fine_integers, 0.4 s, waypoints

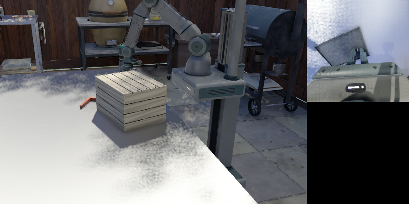R 408 -283 15, 1 0 -100, -40 92 0, 13. Base. Camera 855 1555 662, -30 -88 -37, -95 31 2
40808,-28284,1512,-6362,30647,35,1284,0,0,0

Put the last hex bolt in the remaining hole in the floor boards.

39187,-29105,1607,-6362,30646,58,1280,0,0,-2
